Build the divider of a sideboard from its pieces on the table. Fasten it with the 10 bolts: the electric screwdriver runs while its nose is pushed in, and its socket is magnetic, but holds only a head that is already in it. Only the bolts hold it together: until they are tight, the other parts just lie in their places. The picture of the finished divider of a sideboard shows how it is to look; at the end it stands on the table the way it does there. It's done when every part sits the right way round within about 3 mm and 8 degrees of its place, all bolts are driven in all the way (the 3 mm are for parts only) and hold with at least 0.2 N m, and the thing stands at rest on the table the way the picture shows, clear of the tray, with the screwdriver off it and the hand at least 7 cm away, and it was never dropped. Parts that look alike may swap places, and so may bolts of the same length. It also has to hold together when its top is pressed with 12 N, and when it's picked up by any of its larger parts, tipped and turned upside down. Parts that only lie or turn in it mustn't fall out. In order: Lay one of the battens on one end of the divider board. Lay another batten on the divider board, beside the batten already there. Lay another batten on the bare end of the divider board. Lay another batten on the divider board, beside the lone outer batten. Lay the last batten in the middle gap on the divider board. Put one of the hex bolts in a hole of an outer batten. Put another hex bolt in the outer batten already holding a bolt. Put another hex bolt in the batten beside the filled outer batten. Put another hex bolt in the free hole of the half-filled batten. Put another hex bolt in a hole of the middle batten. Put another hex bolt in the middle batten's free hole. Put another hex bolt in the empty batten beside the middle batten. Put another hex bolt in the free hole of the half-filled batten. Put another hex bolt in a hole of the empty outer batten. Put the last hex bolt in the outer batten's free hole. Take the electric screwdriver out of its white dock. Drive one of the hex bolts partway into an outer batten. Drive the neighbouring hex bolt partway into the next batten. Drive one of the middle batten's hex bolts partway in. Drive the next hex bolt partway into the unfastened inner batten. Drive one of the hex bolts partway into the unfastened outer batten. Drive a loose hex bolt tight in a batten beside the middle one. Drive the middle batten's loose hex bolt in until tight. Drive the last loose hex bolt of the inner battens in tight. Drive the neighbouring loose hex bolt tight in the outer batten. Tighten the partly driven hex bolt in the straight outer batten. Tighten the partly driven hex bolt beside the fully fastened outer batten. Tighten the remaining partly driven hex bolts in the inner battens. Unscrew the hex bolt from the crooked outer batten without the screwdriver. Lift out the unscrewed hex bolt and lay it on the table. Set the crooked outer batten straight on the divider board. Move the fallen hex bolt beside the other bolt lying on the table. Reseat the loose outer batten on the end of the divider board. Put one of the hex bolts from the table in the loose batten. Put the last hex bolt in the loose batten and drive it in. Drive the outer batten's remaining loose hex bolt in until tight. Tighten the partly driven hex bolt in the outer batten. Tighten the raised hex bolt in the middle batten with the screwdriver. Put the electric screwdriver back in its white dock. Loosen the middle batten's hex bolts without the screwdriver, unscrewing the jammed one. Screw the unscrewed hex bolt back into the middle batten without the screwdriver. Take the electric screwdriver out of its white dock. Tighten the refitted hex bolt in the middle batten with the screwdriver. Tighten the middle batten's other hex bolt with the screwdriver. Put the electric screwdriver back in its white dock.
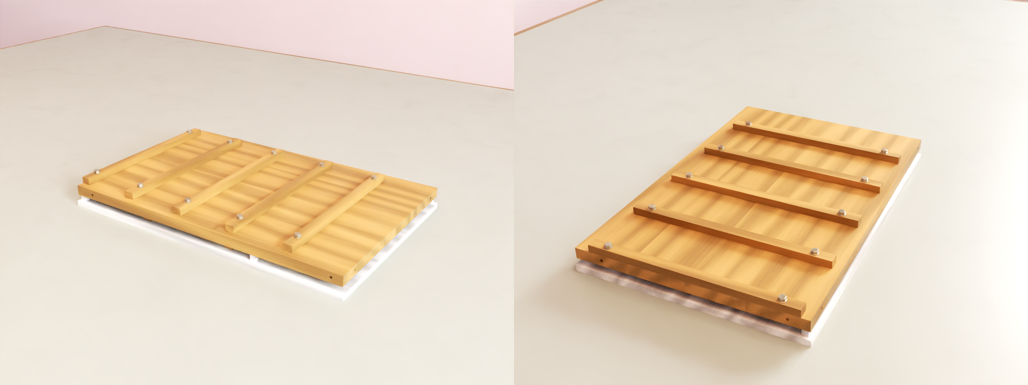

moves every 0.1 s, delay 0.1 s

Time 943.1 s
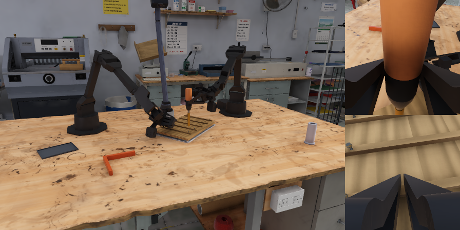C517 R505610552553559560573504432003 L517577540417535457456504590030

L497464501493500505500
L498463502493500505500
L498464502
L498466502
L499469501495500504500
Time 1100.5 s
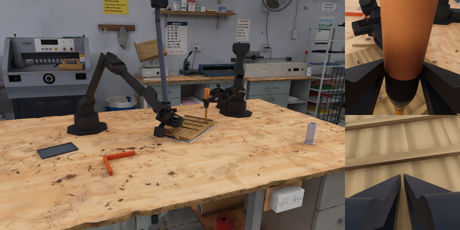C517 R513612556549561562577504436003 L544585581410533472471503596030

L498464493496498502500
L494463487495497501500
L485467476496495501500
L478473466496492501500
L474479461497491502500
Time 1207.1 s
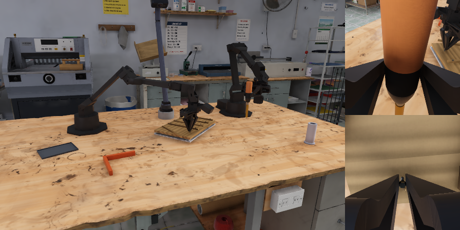C517 R524612540499600508558495581006 L596576565435536433429503570030

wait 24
R506476499
R505477499
R505477499499500495500
R505478499
hold
R504479499499500496500
hold
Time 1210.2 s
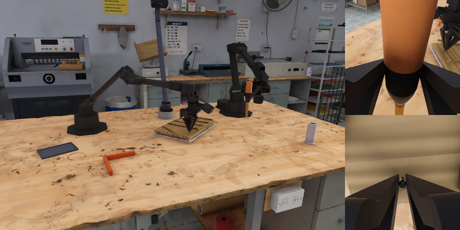C517 R524612540499600508558494581006 L596576565435536433429503570030

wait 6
R505482499
R503490500499500498500
R502496500499500499500
R502497500
R502497500
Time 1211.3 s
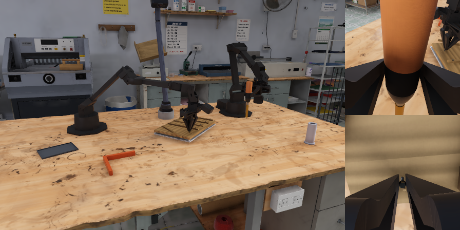C517 R524613539498600508558495581006 L596576565435536433429504570030

R503494500
R503494500
hold
R503495500
hold
R503493500
R504488500499500497500
R505485500499500496500
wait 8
R505485500499500496514
R505485500499500496507
hold
hold
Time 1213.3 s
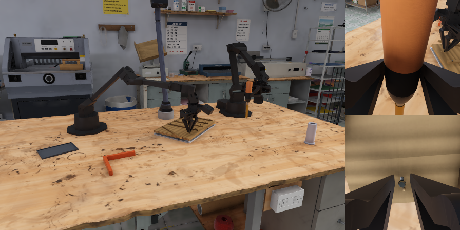C517 R524613539498600508558495581018 L596576565435536433429504570030

R504485500499502496500
R504485500499509497500
R504485500499519498500
R504484500499533499500
R504484500499545500500
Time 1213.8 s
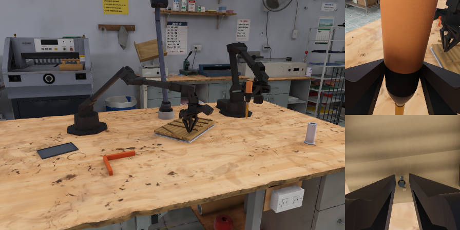C517 R524614539498600507565496576013 L596576565435536433429504570030

R504484500499556500500
R504484499499563501500
R504484499499567501500
R504484499499568501500
R504484499499568501500
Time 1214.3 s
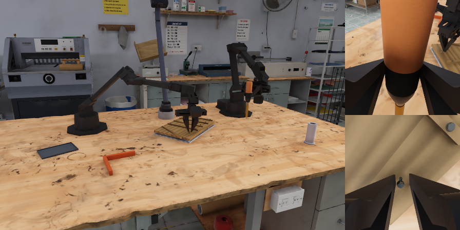C517 R524614539498600507600502495013 L596576565435536433429504570030

R504484499499569501500
R504484500499569501500
R504484500499569501500
R503484500499568501500
R503484500499568501500
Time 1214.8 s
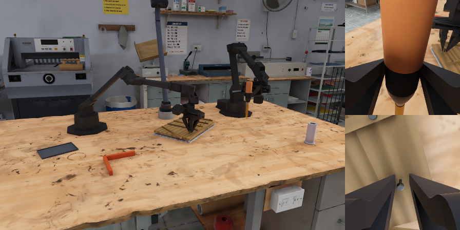C517 R524614539499600507556507417013 L596576565435536433429504570030

R503483500499568501500
R504482500499569501500
R504482500499569501500
R504482500499569501500
R504482499499568501500
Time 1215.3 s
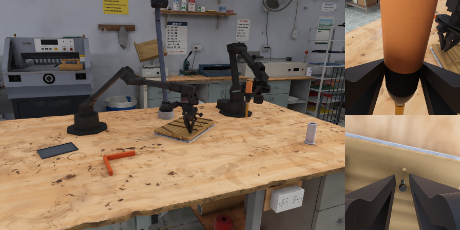C517 R524614539498600507458506410013 L596576565435536433429504570030

R504482499499568501500
R504482499499568501500
R504482499499568501500
R504482499499569501500
R504482499499569502500
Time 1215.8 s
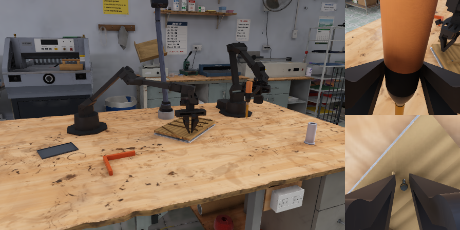C517 R524614539498600507400498498013 L596576565435536433429504570030

R504482499499569502500
R504482499499568501500
R504484499499564501500
R505484499499558501500
R504484499499547500500
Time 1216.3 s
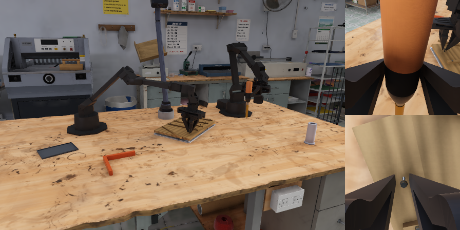C517 R524614539498600507445493583013 L596576565435536433429504570030

R504484499499535499500
R504486499499521498500
hold
hold
hold
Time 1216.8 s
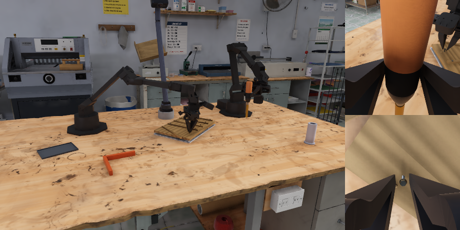C517 R524613539498600507482492598013 L596576565435536433429504570030

hold
R504486499499500497487
hold
hold
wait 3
R504486499499496496500
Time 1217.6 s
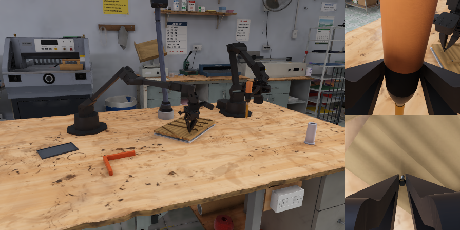C517 R524613539498600507483492598006 L596576565435536433429504570030

R504486499499487496500
R504486499499474495500
R504486499499460494500
R504486499499448493500
R504486499499440492500
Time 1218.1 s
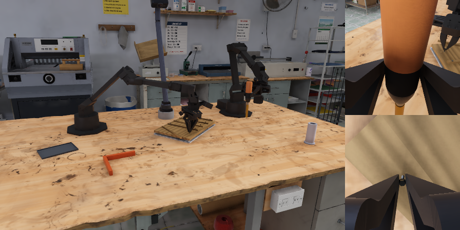C517 R524613540498600507459493591006 L596576565435536433429504570030

R504486498499435492500
R504486498499432492500
R504486498499431492500
R504486498499432491500
R504486497499432491500
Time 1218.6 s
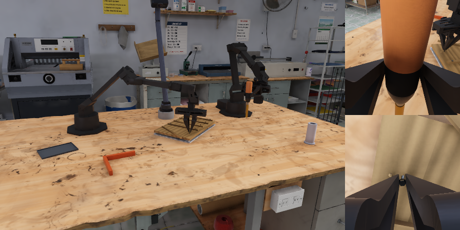C517 R524613540498600507400497508006 L596576565435536433429504570030

R505486497499432491500
R505486497499432491500
R505486498499432491500
R505486498499431491500
R505486498499431491500
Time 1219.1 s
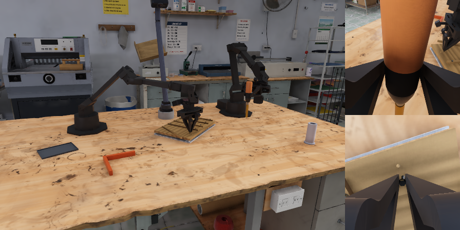C517 R524613540498600507433504426006 L596576565435536433429504570030

R505486498500431491500
R505486498500432491500
R505486499500432491500
R505486499499432491500
R505486499499431491500
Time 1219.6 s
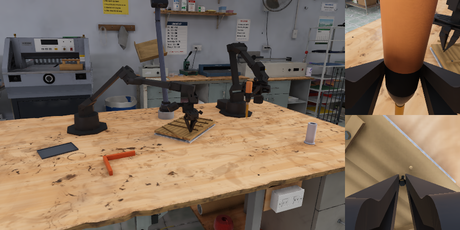C517 R524613539498600508528508404006 L596576565435536433429504570030

R505486499499432491500
R505486500499432492500
R505486500500432492500
R505486501500431492500
R505486501500431492500
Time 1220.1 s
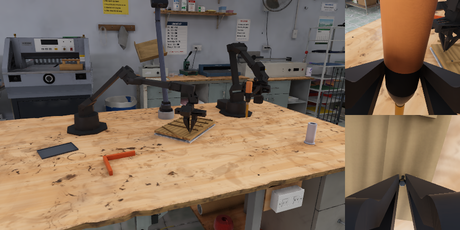C517 R524613539498600507597503474006 L596576565435536433429504570030

R504488501500434492500
R504489500499438493500
R504489500499447493500
R504489500499458494500
R504489500499471495500
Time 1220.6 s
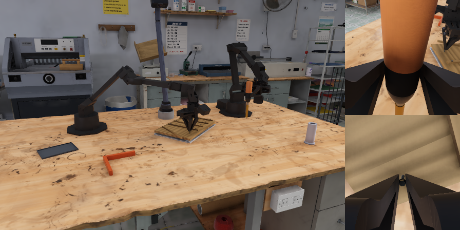C517 R524612539499600508577496564006 L596576565435536433429504570030

hold
hold
hold
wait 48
R504486500
R504483500
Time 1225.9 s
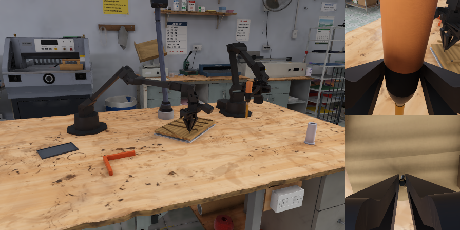C517 R524613539499600507559495581006 L596576565435536433429504570030

R505478500499500496500
R505474500499500495500
R505473500
R505470500
R505467500
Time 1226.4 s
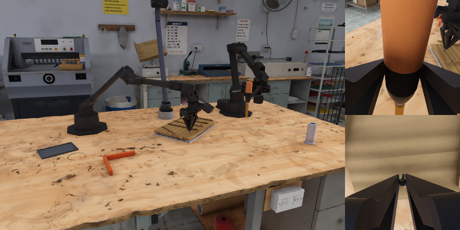C517 R524612539499600508559495581006 L596576565435536433429504570030

R505464500
R505462500
R504461500499499494500
R505462500
hold
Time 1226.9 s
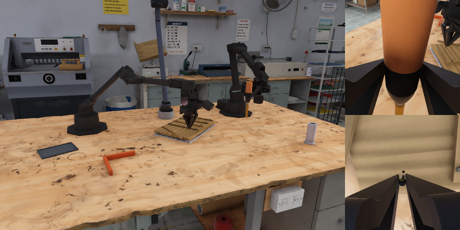C517 R524608539498600508559495581006 L596576565435536433429504570030

hold
hold
hold
hold
hold
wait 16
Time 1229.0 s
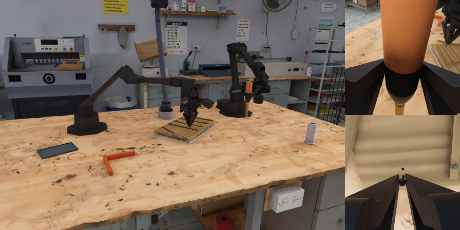C517 R524606539499600508558494581006 L596576565435536433429504570030

hold
hold
hold
hold
hold
hold
hold
hold
hold
hold
hold
hold
hold
hold
R504475500
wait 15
R504475500
R504473500
R499470499500501497500
R492466498502503498500
R479467495506507501500
